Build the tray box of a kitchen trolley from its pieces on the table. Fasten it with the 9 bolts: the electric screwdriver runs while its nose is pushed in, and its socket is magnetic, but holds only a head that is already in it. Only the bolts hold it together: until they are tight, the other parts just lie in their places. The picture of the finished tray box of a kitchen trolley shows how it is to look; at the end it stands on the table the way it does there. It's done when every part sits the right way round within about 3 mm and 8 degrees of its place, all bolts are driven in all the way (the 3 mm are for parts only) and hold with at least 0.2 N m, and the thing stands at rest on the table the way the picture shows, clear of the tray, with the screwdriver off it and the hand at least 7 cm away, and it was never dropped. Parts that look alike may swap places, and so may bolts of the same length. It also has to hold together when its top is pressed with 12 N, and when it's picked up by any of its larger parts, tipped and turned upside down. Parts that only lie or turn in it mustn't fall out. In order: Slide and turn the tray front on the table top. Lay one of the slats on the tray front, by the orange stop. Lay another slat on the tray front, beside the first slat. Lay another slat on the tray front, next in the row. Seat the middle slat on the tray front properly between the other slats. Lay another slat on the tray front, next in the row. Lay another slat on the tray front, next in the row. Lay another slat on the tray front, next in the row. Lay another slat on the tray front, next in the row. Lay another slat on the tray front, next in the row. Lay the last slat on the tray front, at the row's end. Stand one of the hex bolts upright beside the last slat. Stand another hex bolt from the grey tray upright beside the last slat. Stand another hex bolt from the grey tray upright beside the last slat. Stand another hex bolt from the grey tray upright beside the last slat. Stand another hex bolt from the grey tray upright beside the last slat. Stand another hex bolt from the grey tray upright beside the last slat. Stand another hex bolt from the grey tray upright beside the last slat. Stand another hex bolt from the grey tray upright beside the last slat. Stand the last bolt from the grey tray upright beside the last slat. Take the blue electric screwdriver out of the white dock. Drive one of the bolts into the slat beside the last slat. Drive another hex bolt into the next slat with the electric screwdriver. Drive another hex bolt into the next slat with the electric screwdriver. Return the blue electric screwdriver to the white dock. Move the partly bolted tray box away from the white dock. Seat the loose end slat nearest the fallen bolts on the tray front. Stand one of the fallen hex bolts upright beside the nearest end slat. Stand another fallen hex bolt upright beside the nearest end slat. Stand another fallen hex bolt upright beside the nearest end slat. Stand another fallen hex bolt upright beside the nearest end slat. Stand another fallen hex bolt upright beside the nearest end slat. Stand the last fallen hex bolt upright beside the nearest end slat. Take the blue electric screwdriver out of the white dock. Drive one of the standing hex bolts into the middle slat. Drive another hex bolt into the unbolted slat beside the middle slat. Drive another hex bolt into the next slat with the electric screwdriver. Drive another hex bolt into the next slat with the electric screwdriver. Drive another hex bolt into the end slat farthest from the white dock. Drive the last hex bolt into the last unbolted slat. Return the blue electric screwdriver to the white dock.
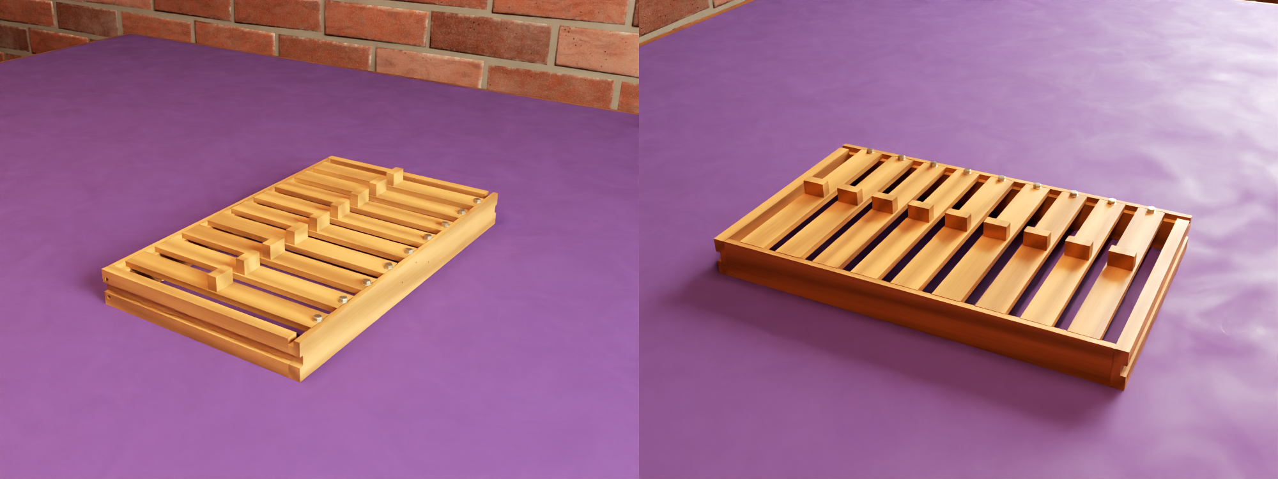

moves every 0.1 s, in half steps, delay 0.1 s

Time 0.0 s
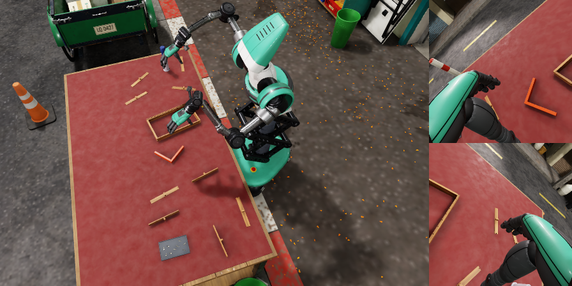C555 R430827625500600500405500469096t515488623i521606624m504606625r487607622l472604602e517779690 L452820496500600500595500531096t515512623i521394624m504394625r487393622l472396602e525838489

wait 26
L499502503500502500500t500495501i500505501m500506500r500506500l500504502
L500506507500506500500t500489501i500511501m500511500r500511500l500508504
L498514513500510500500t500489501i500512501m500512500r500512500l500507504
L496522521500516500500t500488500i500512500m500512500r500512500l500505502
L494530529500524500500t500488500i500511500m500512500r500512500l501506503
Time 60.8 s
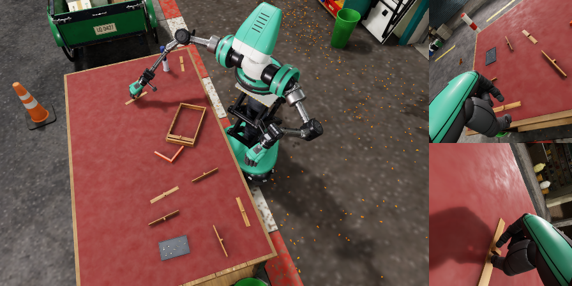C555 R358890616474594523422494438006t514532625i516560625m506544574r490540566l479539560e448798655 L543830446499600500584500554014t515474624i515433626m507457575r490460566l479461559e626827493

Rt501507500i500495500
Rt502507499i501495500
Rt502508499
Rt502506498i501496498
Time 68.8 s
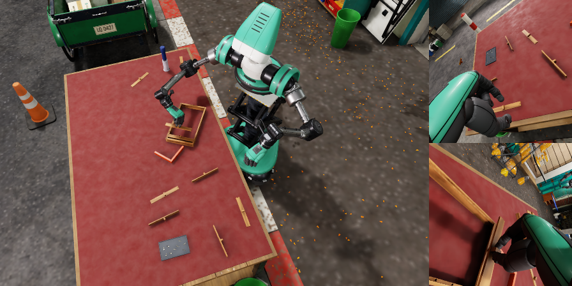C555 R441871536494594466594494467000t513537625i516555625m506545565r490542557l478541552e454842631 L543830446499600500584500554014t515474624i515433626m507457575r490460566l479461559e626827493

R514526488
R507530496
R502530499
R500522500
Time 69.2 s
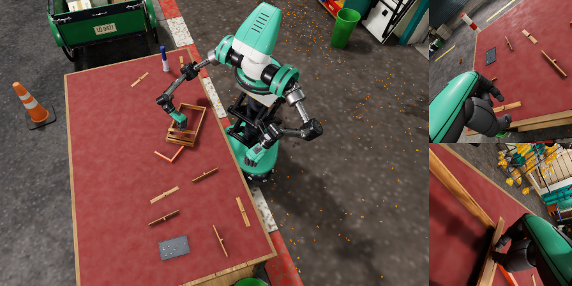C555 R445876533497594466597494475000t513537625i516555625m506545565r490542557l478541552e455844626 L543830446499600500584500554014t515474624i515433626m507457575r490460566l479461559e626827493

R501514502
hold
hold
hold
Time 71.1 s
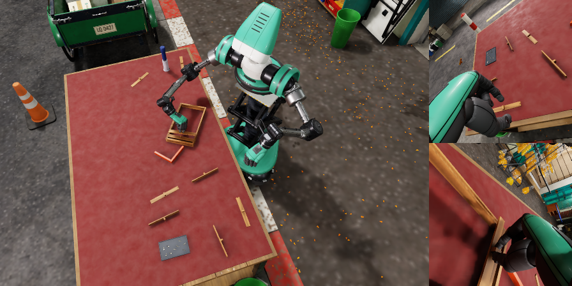C555 R445880533497594465596494474000t513537625i516555625m506545565r490542557l478541552e456845627 L543830446499600500584500554014t515474624i515433626m507457575r490460566l479461559e626827493

R503508505
R498506501499502498500
R499508498
R500508500
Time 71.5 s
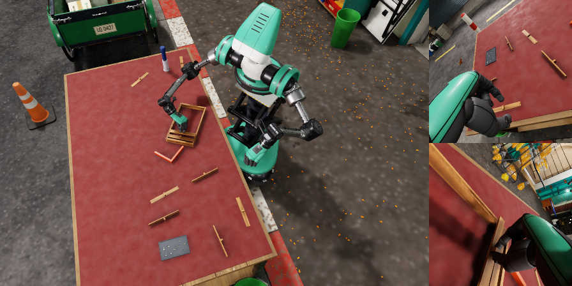C555 R445882534497593463595491469000t513537625i516555625m506545565r490542557l478541552e456846631 L543830446499600500584500554014t515474624i515433626m507457575r490460566l479461559e626827493

R501506502
hold
R498502501
R496500500
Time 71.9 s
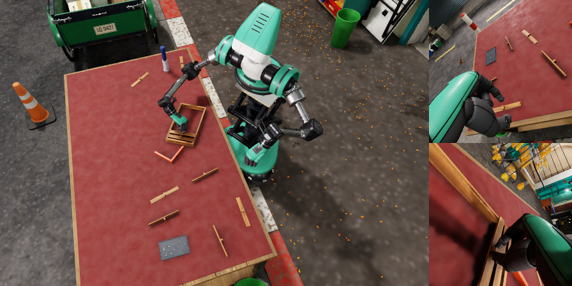C555 R445883534497593463595491469000t513537625i516555625m506545565r490542557l478541552e456847631 L543830446499600500584500554014t515474624i515433626m507457575r490460566l479461559e626827493

R494500501
hold
R498502501500500504500
R500502500501500506500
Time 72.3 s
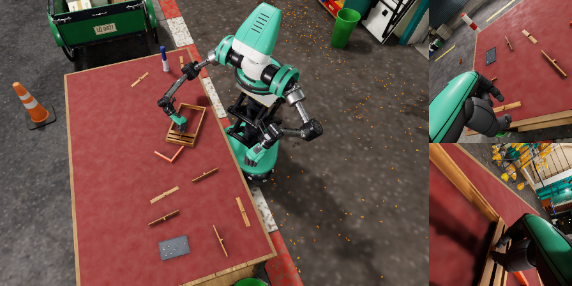C555 R445883534497593463595491469000t513537624i516555625m506545565r490542557l478541552e456847630 L543830446499600500584500554014t515474624i515433626m507457575r490460566l479461559e626827493

R501504502501500506500
R500504500
R500506500
hold
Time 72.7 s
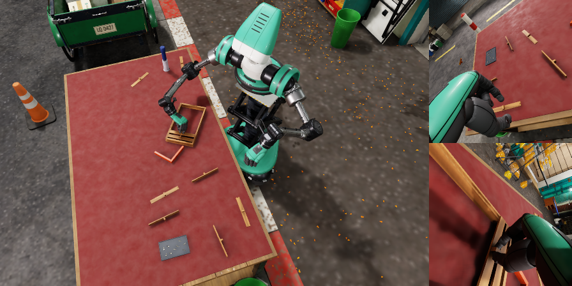C555 R445884534493593464595495469000t513537624i516555625m506545565r490542557l478541552e456846631 L543830446499600500584500554014t515474624i515433626m507457575r490460566l479461559e626827493

R502506499
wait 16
R500502500
R499498498500502500500
R497498499
R496498500
R497498502
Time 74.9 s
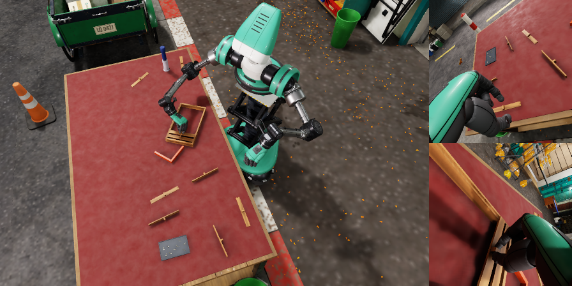C555 R444883534493593464595495468000t514537624i516555625m506545565r490542557l478541552e456847631 L543830446499600500584500554014t515474624i515433626m507457575r490460566l479461559e626827493

hold
R498500501
R500502500501500502500t501508498
R500504500503500505500
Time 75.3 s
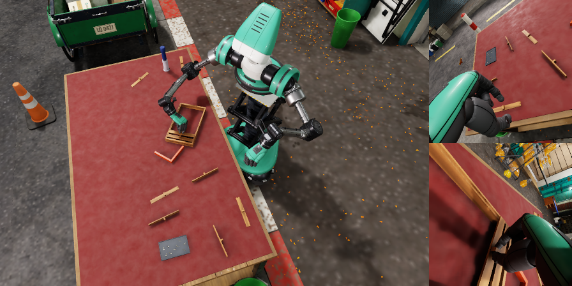C555 R444883534493593464595495468000t514537624i516555625m506545565r490542557l478541552e456846631 L543830446499600500584500554014t515474624i515433626m507457575r490460566l479461559e626827493

R502504499501500506500
hold
R501502502
R503502501
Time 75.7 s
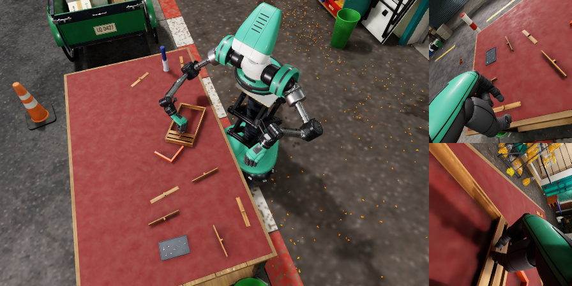C555 R444884534490593464595498468000t513537625i516555625m506545565r490542557l478541552e456846631 L543830446499600500584500554014t515474624i515433626m507457575r490460566l479461559e626827493

hold
R503500501
hold
Rt501509497
hold
hold
hold
hold
Ri501493498
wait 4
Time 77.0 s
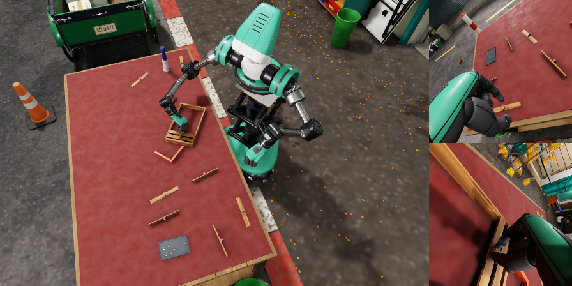C555 R444884534490593464595498468000t513536625i516554625m506545565r490542557l478541552e456846631 L543830446499600500584500554014t515474624i515433626m507457575r490460566l479461559e626827493

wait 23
R500500500500498500500
R499500498
hold
hold
hold
hold
hold
hold
hold
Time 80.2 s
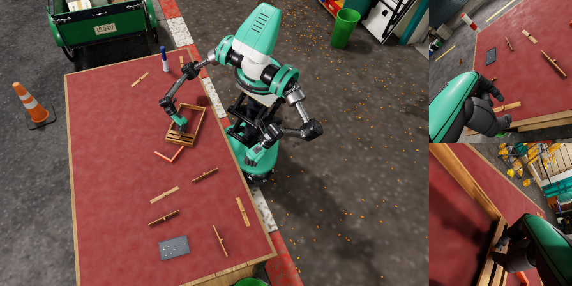C555 R444884534490593464595498469000t514536625i516555625m506545565r490542557l478541552e456846631 L543830446499600500584500554014t515474624i515433626m507457575r490460566l479461559e626827493

hold
hold
Rt502509498
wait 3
Rt501507498i501495498
Rt500502499i500498499
Rt500499500i500501500
Rt500499500i500501500
Rt500498500i500502500
Rt500498500i499503500
Rt501495500i499506500m500500501r500500501l500500501
Ri499506500m500498504r500500502
Rt502496499i500504500m500499503r500498506l501498505
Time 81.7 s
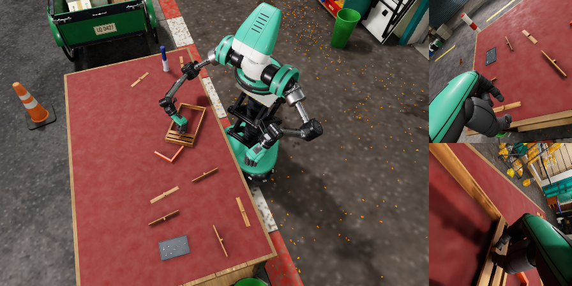C555 R444884534490593464595498469004t513533625i516558625m506545565r490542557l478541552e456846631 L543830446499600500584500554014t515474624i515433626m507457575r490460566l479461559e626827493

Ri500501500m500500502
Rt502499499m500500502r500500504l500500503
Rt502500500m500500502r500500502l500500502
Rt501503500i500498500m500500505r500500502l500500502
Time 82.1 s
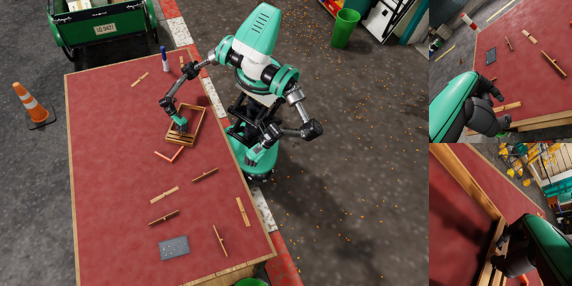C555 R444884534490593464595498469008t515530624i516562625m507544569r490541564l479540557e456846631 L543830446499600500584500554014t515474624i515433626m507457575r490460566l479461559e626827493

Rt501507499i501494498m500500502r500500499l501500500
Rm500500497r500500497l501500497
Rt500505499i500496499m500500497
R500496500m500500497r500500497
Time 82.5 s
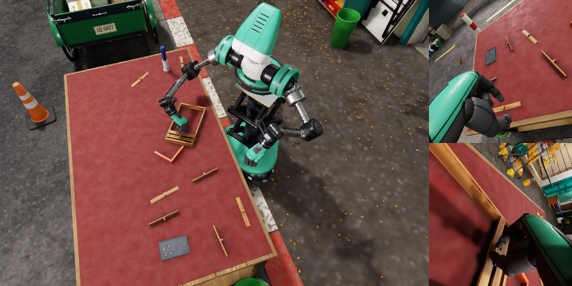C555 R444884534490593464595498469000t516535623i517556623m507544570r490540562l479539556e456846631 L543830446499600500584500554014t515474624i515433626m507457575r490460566l479461559e626827493

R500492500m500500497r500500497l500500498
R500484500t500501500m500500498r500500498
R501474502t500497501i500504501m500500502r500500502l500500501
R501458502t500493501i499509501m499500505r500500502l500499503
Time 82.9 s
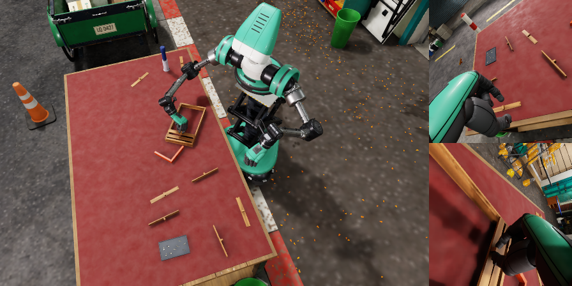C555 R444882534490593464595498469000t515535623i516556624m507544567r490540560l479539554e456846631 L543830446499600500584500554014t515474624i515433626m507457575r490460566l479461559e626827493

R500438500t500492501i499510501r500501504l500500505
R498434501m500500502r500501504
R500446500t500497500m500500502r500500502l500500502
R500466500m500500502r500500502l500500501
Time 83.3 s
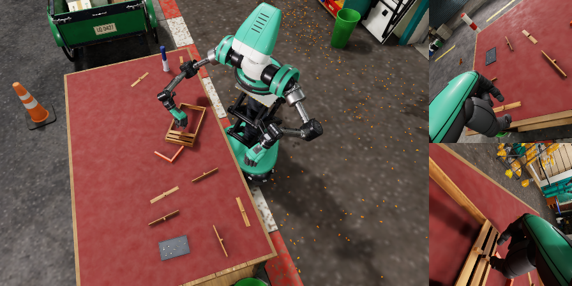C555 R444870534490593464595498469013t515527624i515566625m506544572r490541565l479539559e454843630 L543830446499600500584500554014t515474624i515433626m507457575r490460566l479461559e626827493

Rm500500502r500499501
hold
hold
hold
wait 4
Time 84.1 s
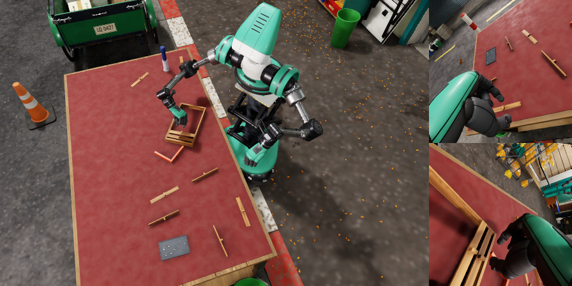C555 R444867534490593464595498469014t515527624i515567625m506544574r490540566l479539560e453842630 L543830446499600500584500554014t515474624i515433626m507457575r490460566l479461559e626827493

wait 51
R501498502500502500500
R501500502500506500500
R500500500500514500500
R502500499500524500500
R502498499500532500500
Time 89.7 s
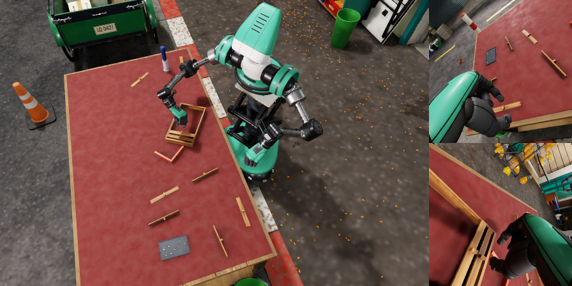C555 R444867534488593465593498464014t515527624i515567625m506544574r490540566l479539560e453842631 L543830446499600500584500554014t515474624i515433626m507457575r490460566l479461559e626827493

R503498501500534500500
R503498501500530500500
R502500499500524500500
R502500499500516500500
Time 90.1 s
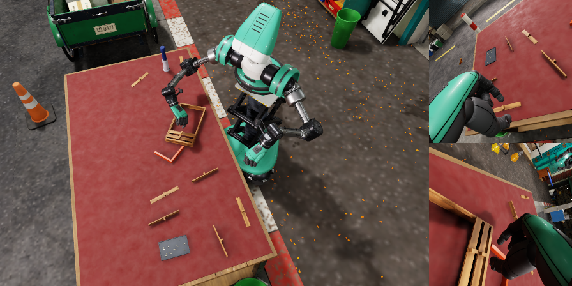C555 R444867534481593469582498443014t515527624i515567625m506544574r490540566l479539560e454843637 L543830446499600500584500554014t515474624i515433626m507457575r490460566l479461559e626827493

hold
R498498501498502501500
hold
hold
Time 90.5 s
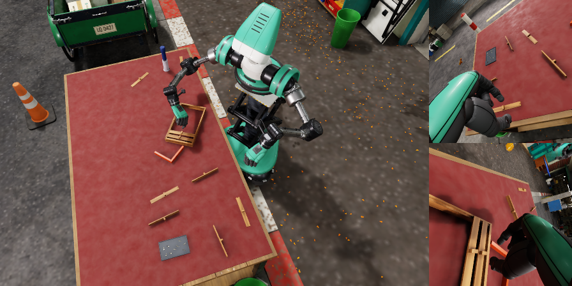C555 R444867534478593470578498437014t515527624i515567625m506544574r490540566l479539560e454843638 L543830446499600500584500554014t515474624i515433626m507457575r490460566l479461559e626827493

hold
B499499501
B496496502
B491491504
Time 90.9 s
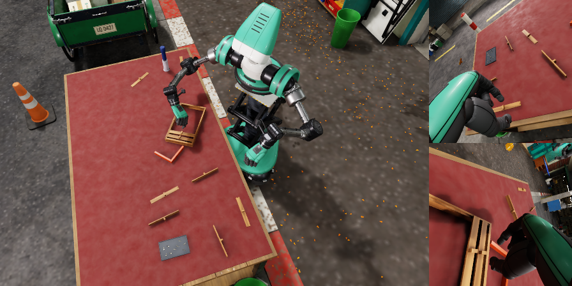C555 R444867534478593470578498437014t515527624i515567625m506544574r490540566l479539560e454843638 L543830446499600501584500555014t515474624i515433626m507457575r490460566l479461559e626827493

B486487505
B482482507
R502498503 B479478509
B475474511
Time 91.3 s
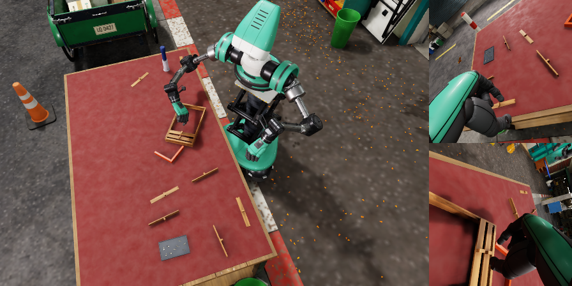C555 R445867541479593470579498439014t515527624i515567625m506544574r490540566l479539560e453843644 L546830455499600501583500556014t515474624i515433626m507457575r490460566l479461559e628827501

B471471513
B468468514
B466465515
B463462516
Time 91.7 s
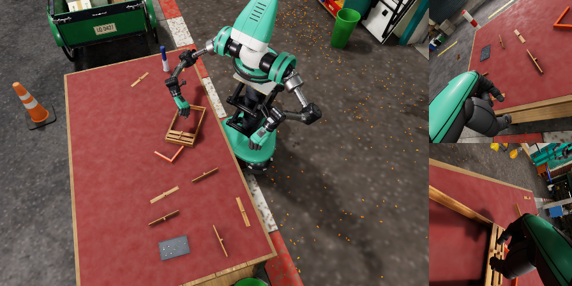C555 R447867554480593469581498442014t515527624i515567625m506544574r490540566l479539560e451843657 L550830473499600501581500559014t515474624i515433626m507457575r490460566l479461559e630827521

B461460517
B460459518
B459458518
B458457518
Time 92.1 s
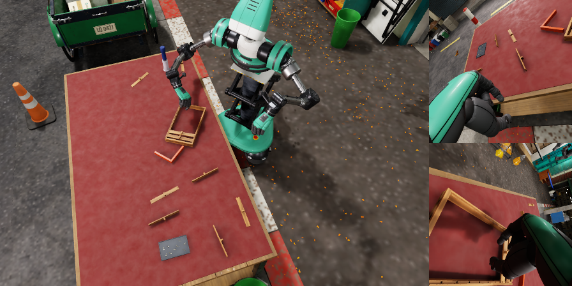C555 R447867572482593468584498446014t515527624i515567625m506544574r490540566l479539560e446843675 L556830496499600500577500563014t515474624i515433626m507457575r490460566l479461559e633827548

B457457518
B458457519
B459458518
B461459517
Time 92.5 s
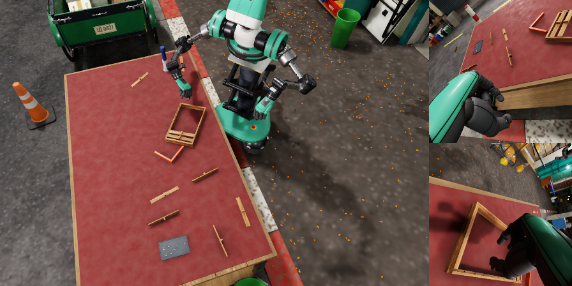C555 R448867592483593467587498451014t515527624i515567625m506544574r490540566l479539560e441843694 L560830522499600500574500568014t515474624i515433626m507457575r490460566l479461559e634827578

B462461516
B464464516
B467467515
B470470513
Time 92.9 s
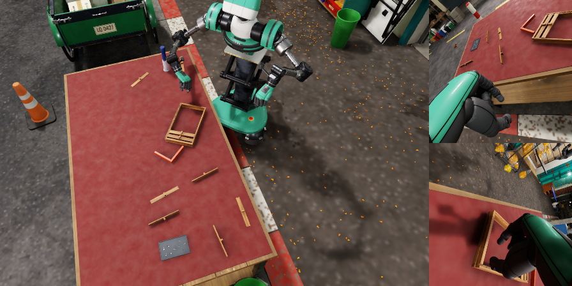C555 R446867609485593466590498455014t515527624i515567625m506544574r490540566l479539560e435843711 L562830545499600500570500571014t515474624i515433626m507457575r490460566l479461559e633827605

B474473511
B477477510
B481481508
B485485506
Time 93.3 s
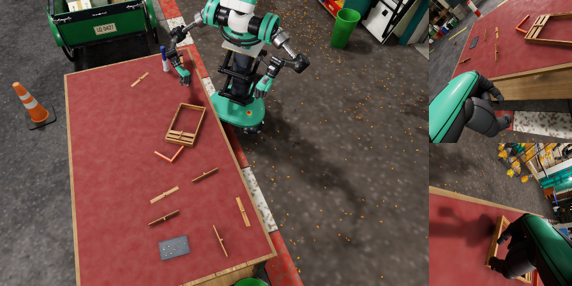C555 R445867620486593466591498458014t515527624i515567625m506544574r490540566l479539560e430843723 L563830560499600500568500573014t515474624i515433626m507457575r490460566l479461559e632827624

B490489505
B494494503
hold
hold
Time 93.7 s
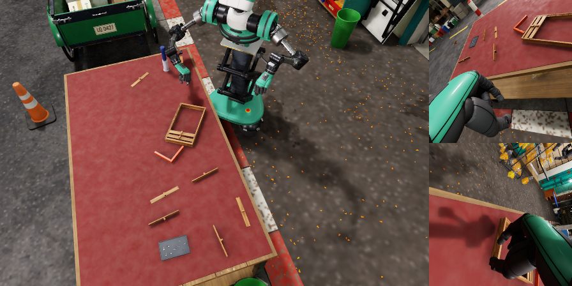C555 R445867625487593465591498459014t515527624i515567625m506544574r490540566l479539560e428843728 L563830566499600500567500574014t515474624i515433626m507457575r490460566l479461559e631827631

hold
hold
hold
hold
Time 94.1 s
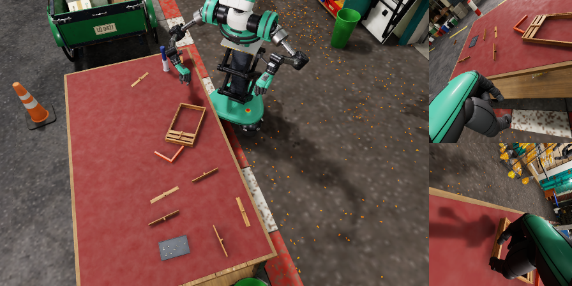C555 R445867624487593466591498459014t515527624i515567625m506544574r490540566l479539560e428843728 L563830565499600500567500574014t515474624i515433626m507457575r490460566l479461559e631827631

hold
hold
hold
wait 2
R497500502500502500500
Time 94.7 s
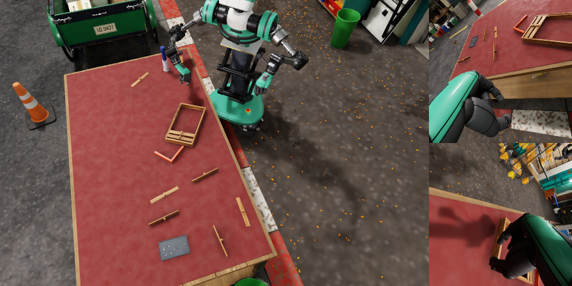C555 R445867624487593465591498459014t515527624i515567625m506544574r490540566l479539560e428843728 L563830565499600500567500574014t515474624i515433626m507457575r490460566l479461559e631827631

R491500505502506499500
R482500508502512499500
R470500515503518498500
R458500520505524497500
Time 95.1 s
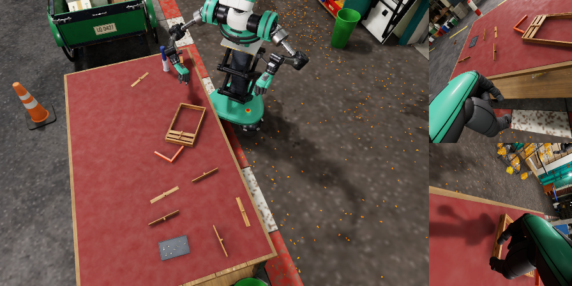C555 R442867626485593467589498454014t515527624i515567625m506544574r490540566l479539560e427842729 L563830565499600500567500574014t515474624i515433626m507457575r490460566l479461559e631827631

R449502523504530495500
R445504525504532495500
R442502524504534495500
R442502524504534495500
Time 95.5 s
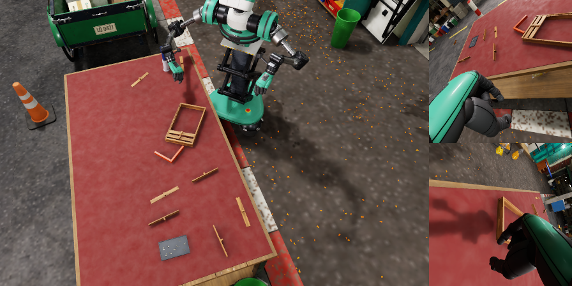C555 R431868631482595475576497435014t515527624i515567625m506544574r490540566l479539560e425840736 L563830565499600500567500574014t515474624i515433626m507457575r490460566l479461559e631827631

R443502526504534495500
R445502525504534495500
R445504525503534494500
R442504524503532494500
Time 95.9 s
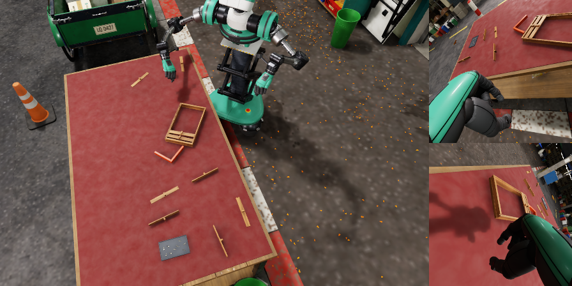C555 R418868636480596482557496418014t515527624i515567625m506544574r490540566l479539560e424837743 L563830565499600500567500574014t515474624i515433626m507457575r490460566l479461559e631827631

R443504526503532494500
R443502526503534494500
R442502527503534494500
R442500527501534495500
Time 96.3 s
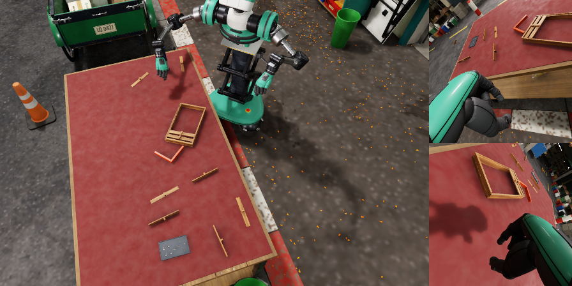C555 R406869642482598489534496406014t515527624i515567625m506544574r490540566l479539560e423834749 L563830565499600500567500574014t515474624i515433626m507457575r490460566l479461559e631827631

R443502526501532495500
R443502526500534493500
R442502524500534493500
R441502525499534494500
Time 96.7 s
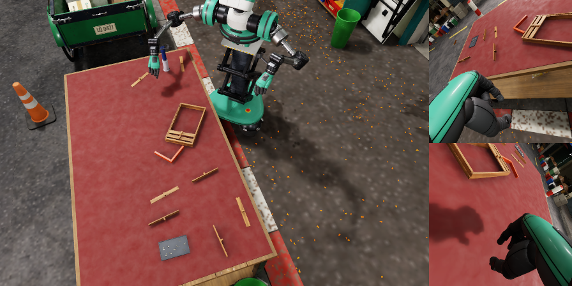C555 R393870648486599494509496401014t515527624i515567625m506544574r490540566l479539560e423831753 L563830565499600500567500574014t515474624i515433626m507457575r490460566l479461559e631827631

R442502527499532494500
R442504527499532494500
R441502525499534494500
R443502526499534494500e499488505
